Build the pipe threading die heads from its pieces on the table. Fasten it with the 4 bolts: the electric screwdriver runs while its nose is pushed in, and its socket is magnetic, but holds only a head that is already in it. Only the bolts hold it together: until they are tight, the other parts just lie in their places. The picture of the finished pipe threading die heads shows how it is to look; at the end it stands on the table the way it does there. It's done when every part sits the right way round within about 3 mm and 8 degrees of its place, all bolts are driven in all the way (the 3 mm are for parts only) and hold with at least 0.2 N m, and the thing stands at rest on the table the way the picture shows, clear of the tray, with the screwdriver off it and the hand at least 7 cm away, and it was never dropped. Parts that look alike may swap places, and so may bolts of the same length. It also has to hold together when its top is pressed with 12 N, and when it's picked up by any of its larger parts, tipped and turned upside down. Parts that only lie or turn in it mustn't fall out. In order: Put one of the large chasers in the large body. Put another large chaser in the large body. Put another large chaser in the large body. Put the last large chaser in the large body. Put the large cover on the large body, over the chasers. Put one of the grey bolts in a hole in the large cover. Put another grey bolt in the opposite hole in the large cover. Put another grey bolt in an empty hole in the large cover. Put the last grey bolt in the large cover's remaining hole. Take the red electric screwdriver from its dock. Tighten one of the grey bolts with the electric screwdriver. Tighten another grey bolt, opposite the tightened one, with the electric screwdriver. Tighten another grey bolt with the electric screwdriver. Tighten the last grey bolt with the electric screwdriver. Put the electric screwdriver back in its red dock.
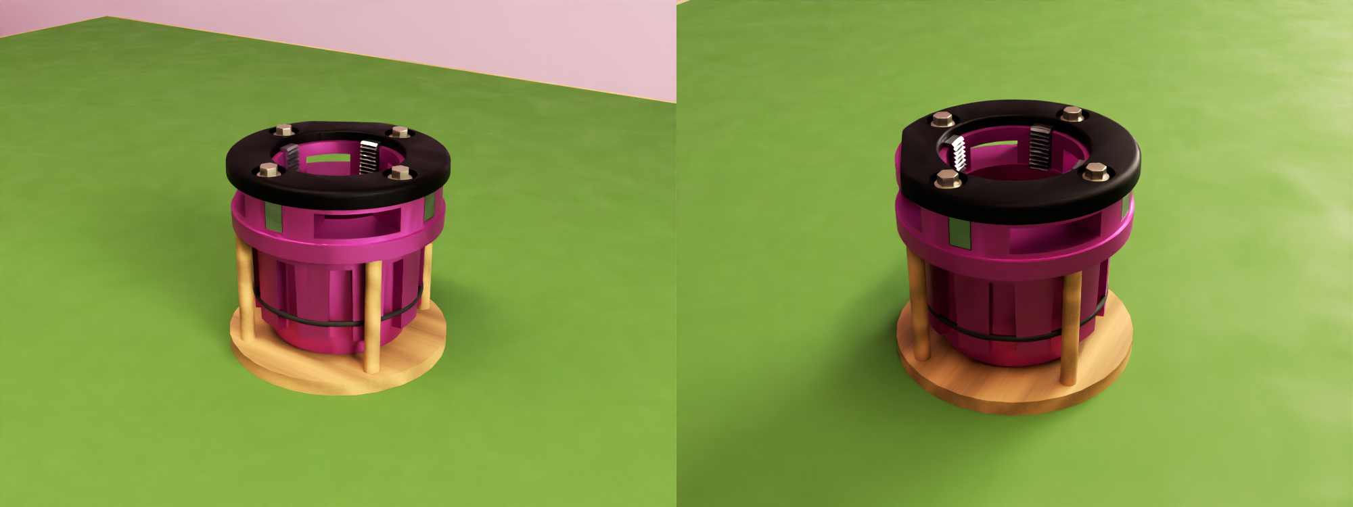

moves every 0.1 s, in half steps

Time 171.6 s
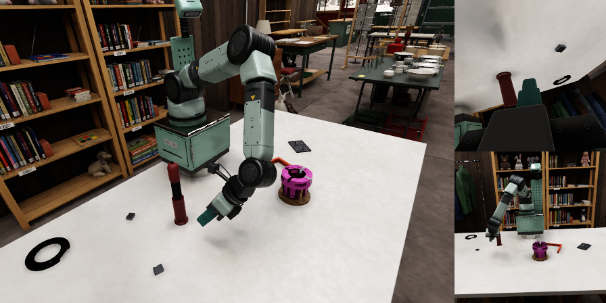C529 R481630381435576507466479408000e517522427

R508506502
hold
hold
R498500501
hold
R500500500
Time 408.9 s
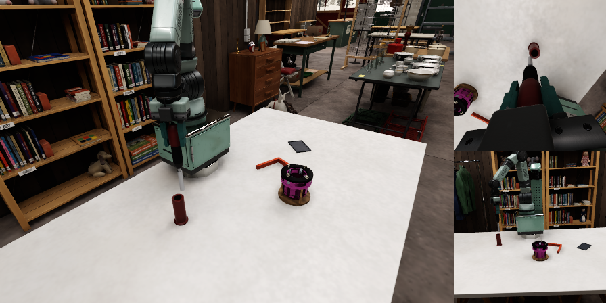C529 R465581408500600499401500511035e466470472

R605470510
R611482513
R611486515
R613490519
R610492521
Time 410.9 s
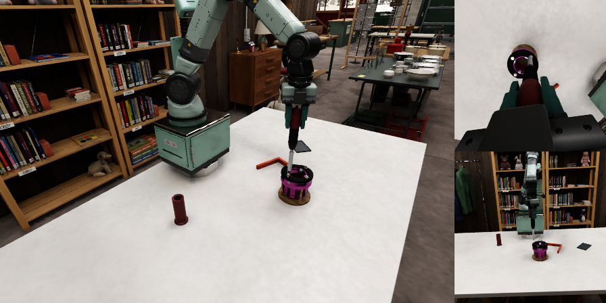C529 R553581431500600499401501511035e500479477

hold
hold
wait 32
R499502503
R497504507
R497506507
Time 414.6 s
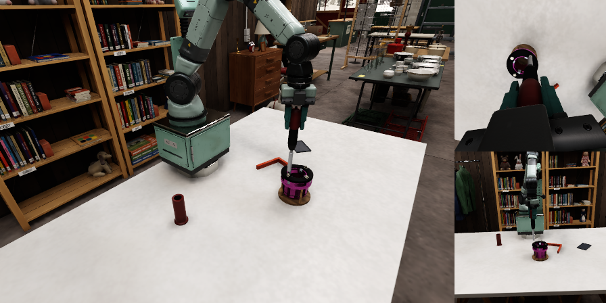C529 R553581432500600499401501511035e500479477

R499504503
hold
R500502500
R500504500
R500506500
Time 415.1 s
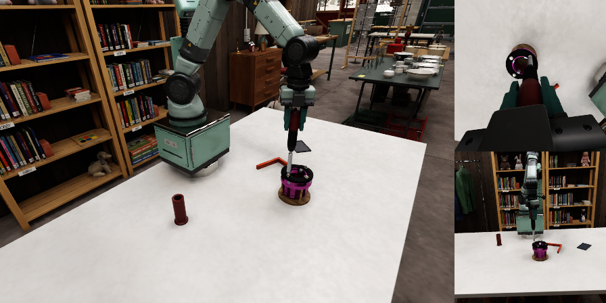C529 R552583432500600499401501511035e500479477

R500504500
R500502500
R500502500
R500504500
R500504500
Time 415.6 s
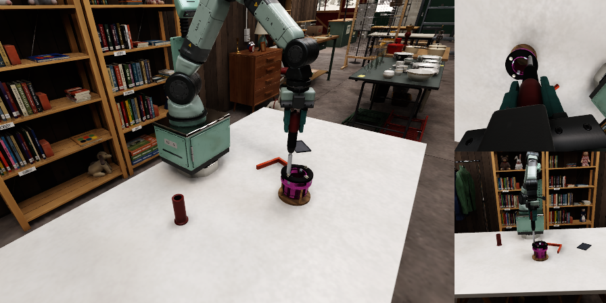C529 R552584432500600499401501511035e501479476

R500504500
R500502500
R500502500
R500504500
R500504500
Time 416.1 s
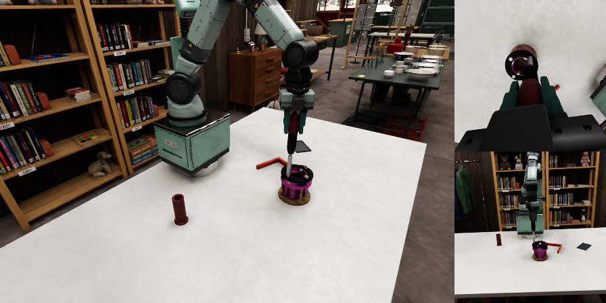C529 R552585432500600499401500511035e502480476

R500504500
R500506500
hold
R500506500
hold
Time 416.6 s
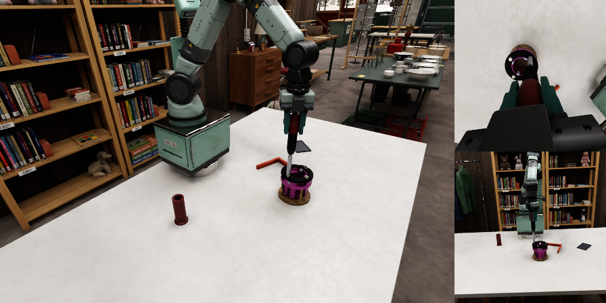C529 R552586432500600499401500511035e502480476

R500506500
hold
R500508500
hold
R500504500
R498506501
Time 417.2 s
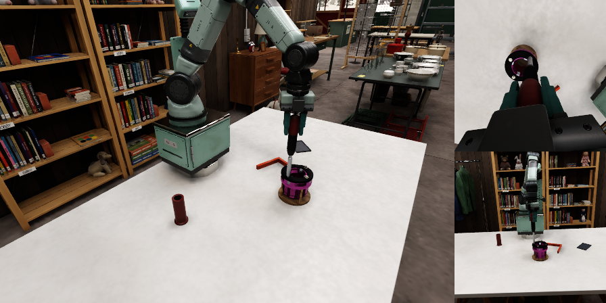C529 R553586432500600499401500511035e502480476

hold
hold
R500506500
hold
hold
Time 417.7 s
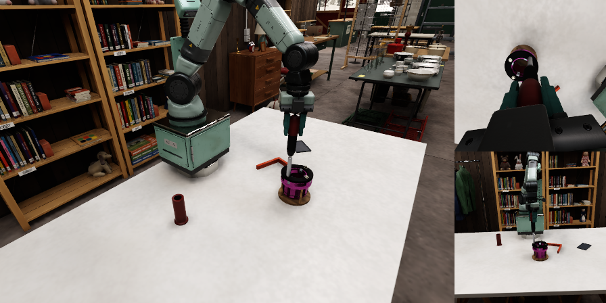C529 R552587432500600499401500511035e503480476

hold
R500506500
R500508500
hold
hold
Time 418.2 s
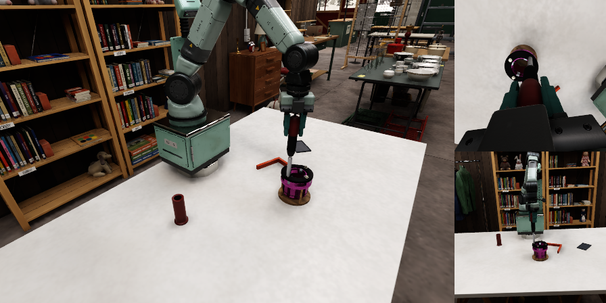C529 R553587432500600499401500511035e503480476

hold
hold
hold
Re486496476
hold
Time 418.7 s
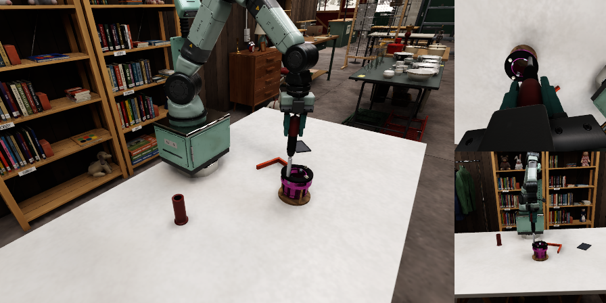C529 R553588432500600499401500511035e502480474

R498504501
hold
R499506503
R500506500
R500506500
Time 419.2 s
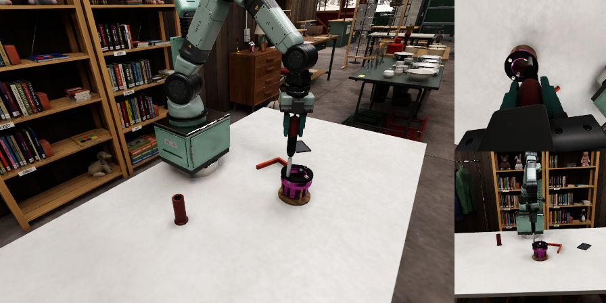C529 R552588432500600498401500511035e501480473

R500506500
hold
hold
R498506501
hold
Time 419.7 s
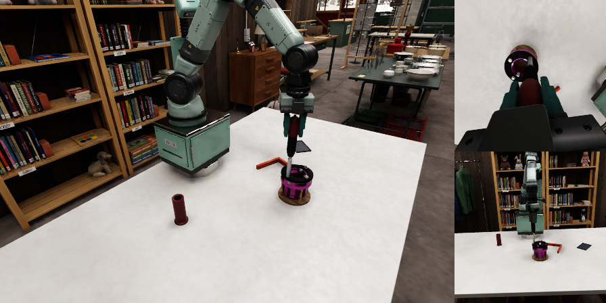C529 R553588432500600499401500511035e501480473

R500506500
R501506502
hold
hold
hold
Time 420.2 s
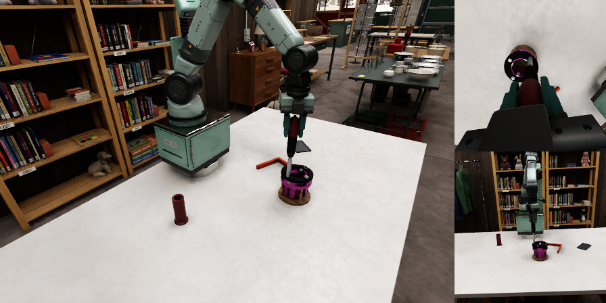C529 R553588432500600499401500510035e501480473

hold
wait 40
R498502501
R498498501
R498490501
R500480500
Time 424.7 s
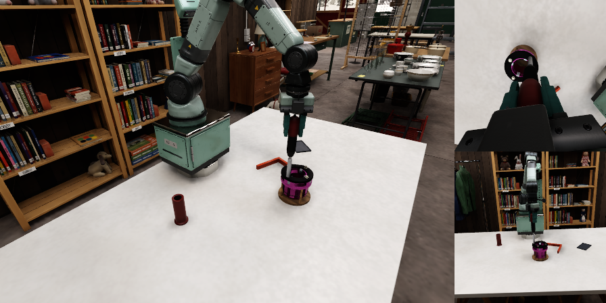C529 R552588432501600498401501511035e501480473

R501466502
R501458502
R517462511
R545470528
R566486542
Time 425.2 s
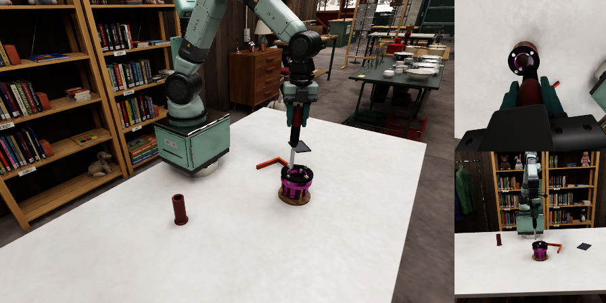C529 R557579435500600499401501511035e499478475

R570500545
R560512537
R544516526
R528516517
R517512511
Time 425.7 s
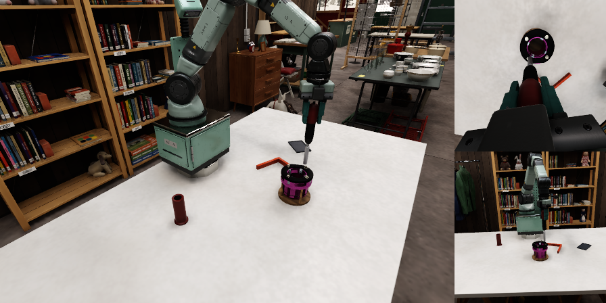C529 R570582443500600499401500511035e507483477

hold
R503500501
hold
hold
R500498500
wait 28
R500500500
R500502500
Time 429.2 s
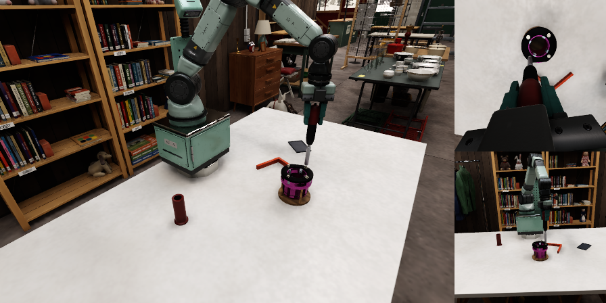C529 R571583444500600499401501511035e508483477

R501506502
hold
R500504500
R500504500
R500504500
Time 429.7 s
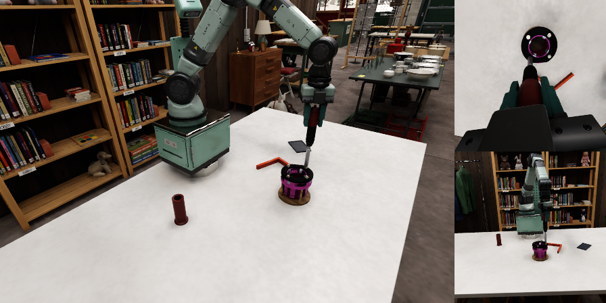C529 R571585444500600499401501511035e509484477

R500502500
R500504500
R500504500
R500504500
R499506498
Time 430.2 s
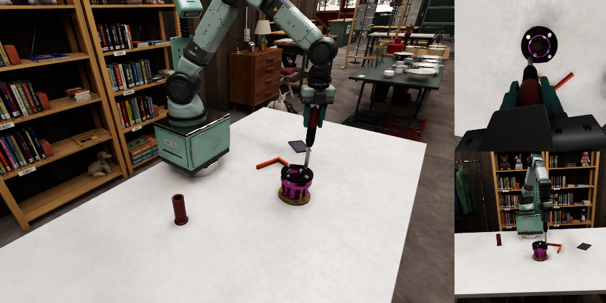C529 R571585444500600499401500511035e510484477

hold
R499506498
R498506501
hold
R500506500500500500500
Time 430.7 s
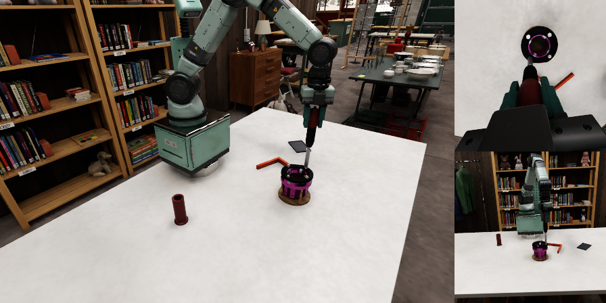C529 R571586444501600499401501511035e510484477

R499508498
hold
hold
R500506500
hold
R500506500
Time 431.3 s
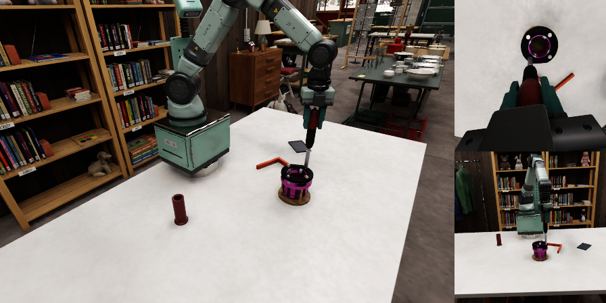C529 R571587444500600499401500511035e510485477

hold
R498508501
hold
hold
hold
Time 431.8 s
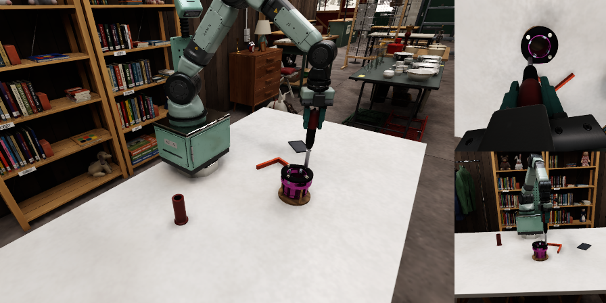C529 R571587444501600499401501511035e510485477

R500506500
R499508498
hold
hold
hold
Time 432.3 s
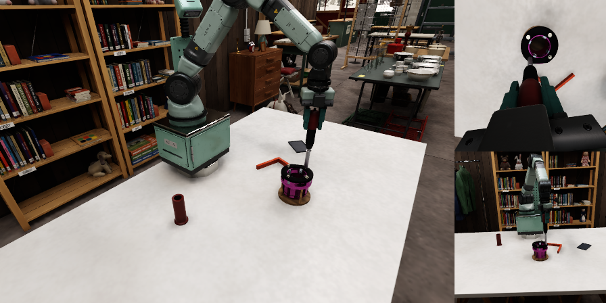C529 R571587444500600500401501511035e510485477

hold
R500508500
hold
hold
hold
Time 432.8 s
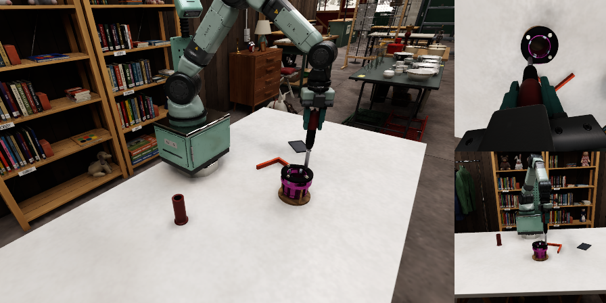C529 R571588444500600499401500511035e511485477

hold
hold
hold
Re498500489
hold
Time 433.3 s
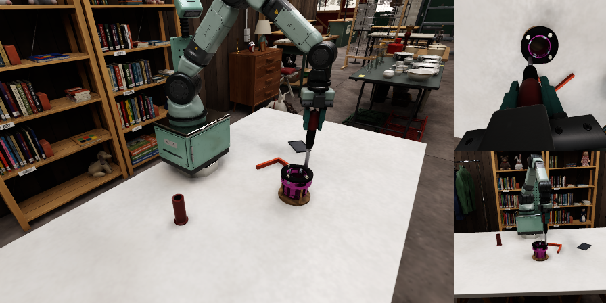C529 R571588444500600499401500511035e510485476

R497506499
hold
R500506500
R500508500
hold
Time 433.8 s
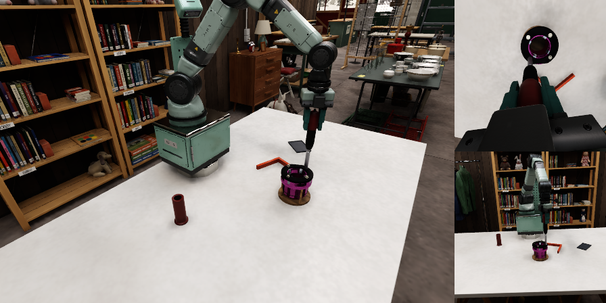C529 R571588444500600499401500511035e510485475

hold
hold
hold
hold
R499508498
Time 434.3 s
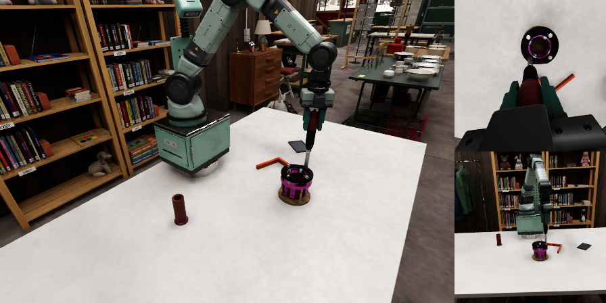C529 R571588444500600499401500511035e510485475

hold
hold
R498506501
hold
hold
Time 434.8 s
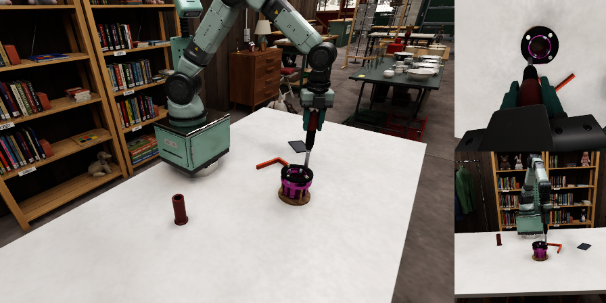C529 R571588444500600499401501511035e510485475

hold
hold
hold
R500502500
R500496500
R500486500
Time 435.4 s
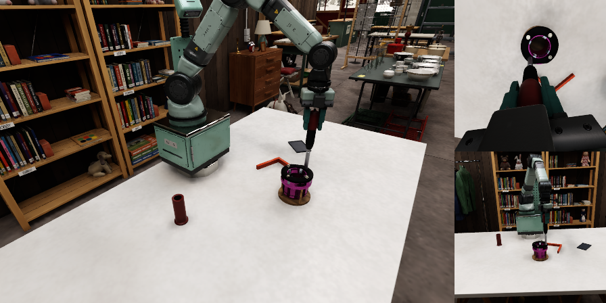C529 R571588444500600499401500511035e510485475

R498476501
R500462500
R499460496
R493472468
R487486437
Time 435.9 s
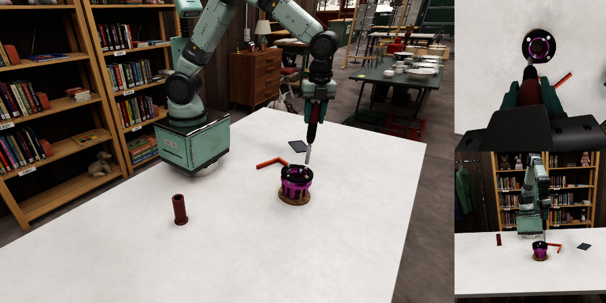C529 R570581440500600499401500511035e507483475

R484502429
R490512444
R492516462
R495510474
R497504485
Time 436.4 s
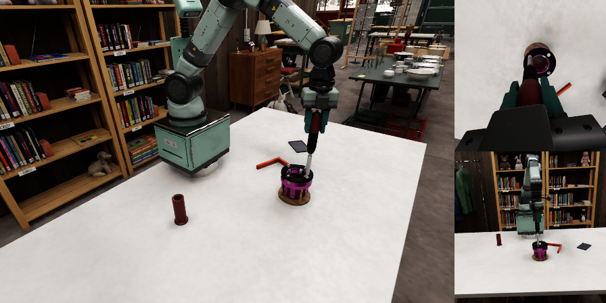C529 R568583428500600499401500511035e509485469

hold
hold
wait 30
R501504502
R501506502
R501506502
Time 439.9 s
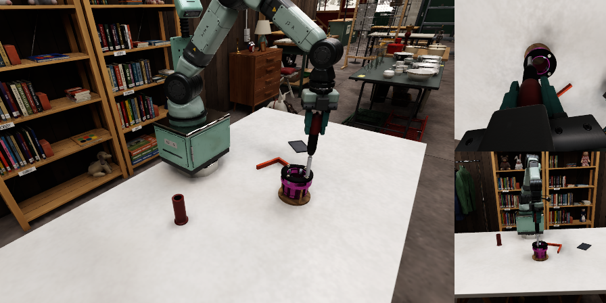C529 R568585428500600499401500511035e509486469

R500502500
R500504500
R500504500
R500504500
R500506500
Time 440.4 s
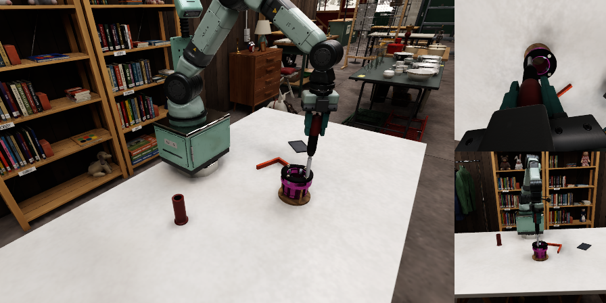C529 R568585428500600499401500511035e510486469

hold
R500506500
R500506500
hold
R500508500
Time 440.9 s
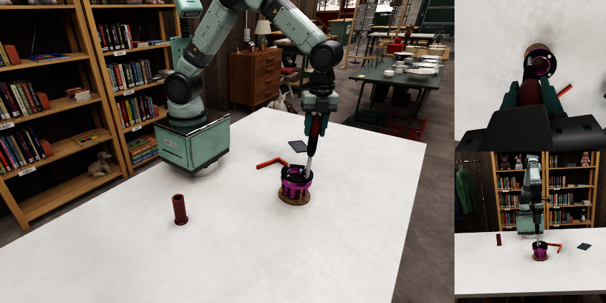C529 R568586428500600499401500511035e510486469

hold
R500506500
hold
R500506500
R500506500
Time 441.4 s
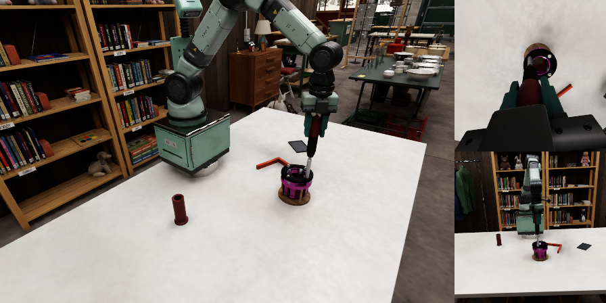C529 R568586428500600500401500511035e510486468

hold
hold
R499506498
hold
R499508498
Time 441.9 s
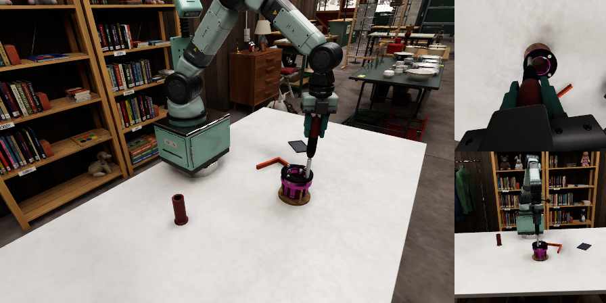C529 R568587428500600500401500511035e510486468

hold
R500506500
R500506500
hold
R499508498
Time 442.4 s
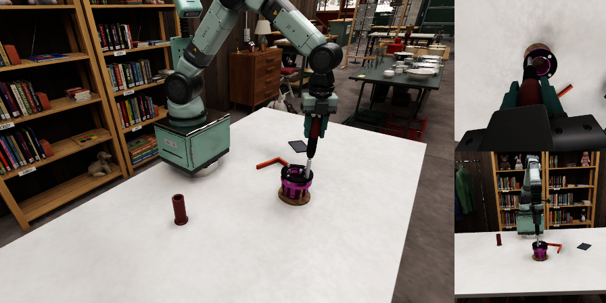C529 R568587428500600500401500511035e510487468

hold
hold
R500506500
R500508500
hold
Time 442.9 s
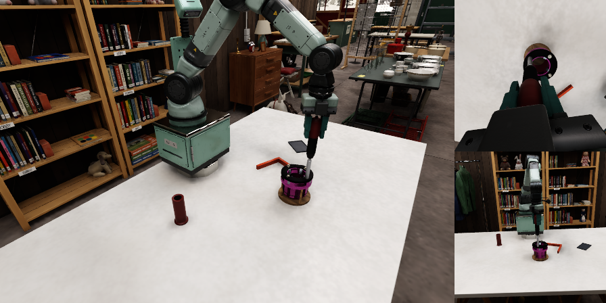C529 R568588428500600500401500511035e511487468

hold
hold
hold
hold
R499506498
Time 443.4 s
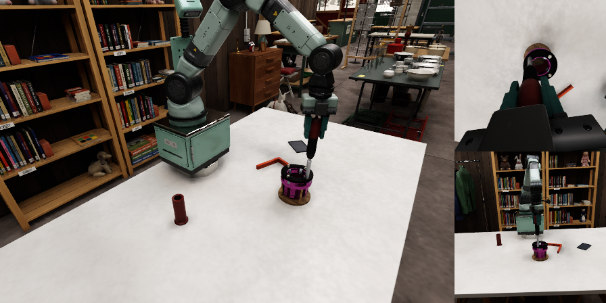C529 R568588428500600500401500511035e511487468

hold
hold
R500506500
hold
hold
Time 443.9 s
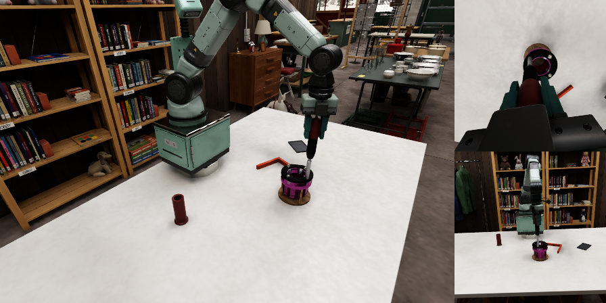C529 R568588428500600500401500511035e511487468

R499508498
hold
hold
hold
R500506500
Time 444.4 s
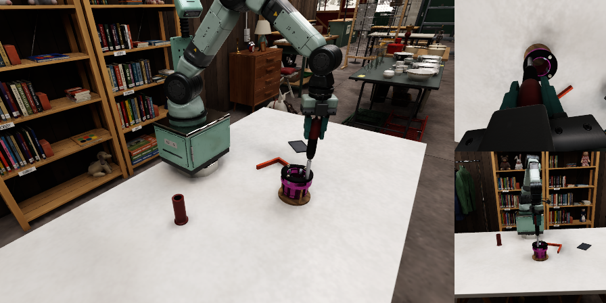C529 R568588428500600500401500511035e511487468

R500508500
hold
hold
hold
R500508500
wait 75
R500506500
R500502500
R500494500
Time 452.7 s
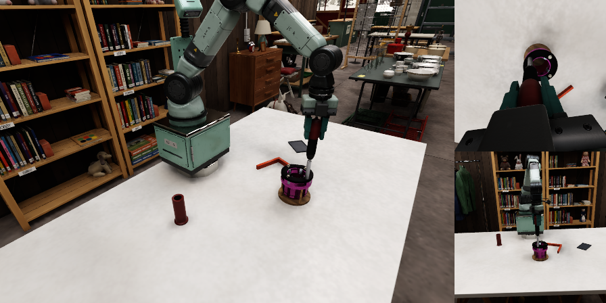C529 R568588428500600499401500511035e511487468

R500484500
R499474498
R499458498
R491458511
R474466541
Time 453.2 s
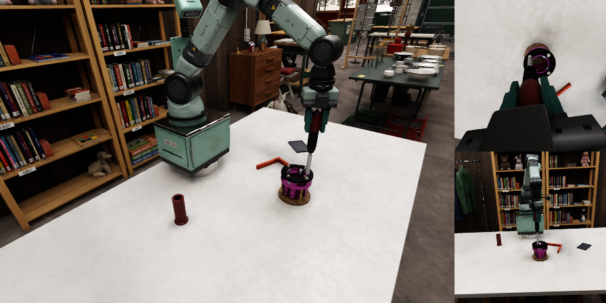C529 R567582429501600499401501511035e508484470

R458480564
R454496571
R460508563
R472514548
R479514530
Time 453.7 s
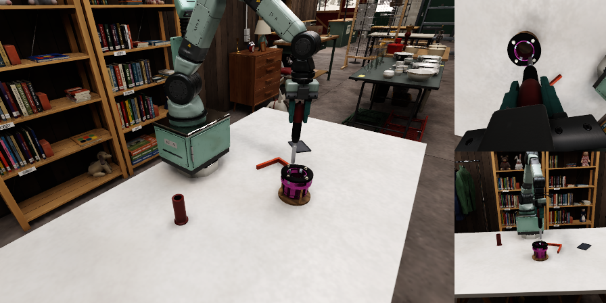C529 R558581444501600499401501511035e498477477

R486512519
R494506509
hold
hold
R500498500
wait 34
R501500502
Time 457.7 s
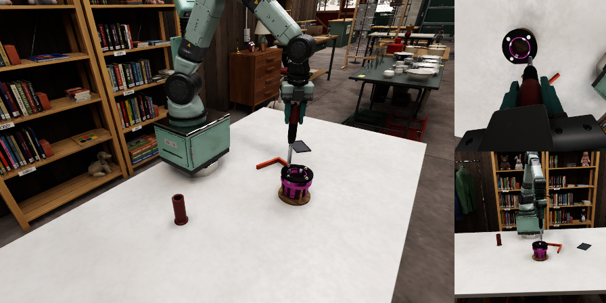C529 R556583447500600499401501511035e497477478

R499504503
R499506503
R501504502
R500502500
R500502500
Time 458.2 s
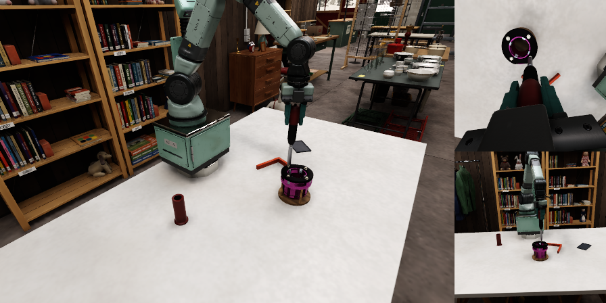C529 R556585447500600499401501511035e498477478

R500504500
R500504500
R500504500
R500504500
R500506500
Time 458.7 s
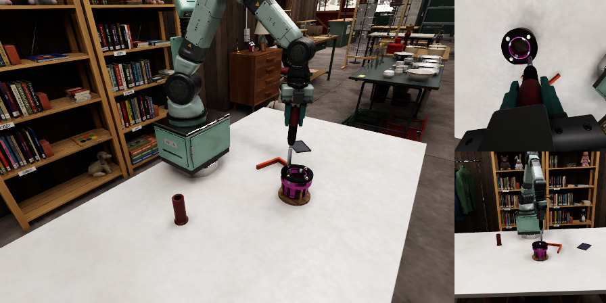C529 R556585447500600499401500511035e498478478

hold
R498506501
R498506501
R500506500
R500506500
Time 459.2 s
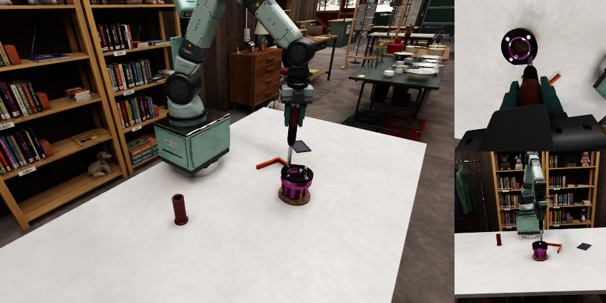C529 R556586447500600499401500511035e498478478

hold
R499508503
hold
hold
R500506500
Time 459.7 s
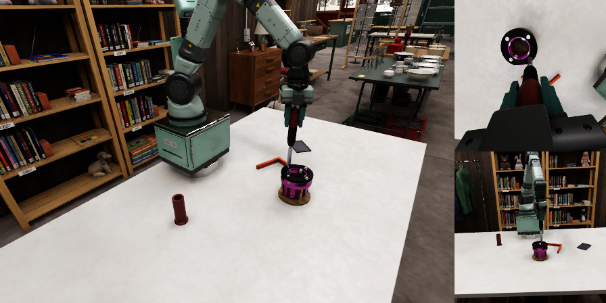C529 R556587447500600499401500511035e499478478

R500504500
hold
R500506500
hold
R500506500
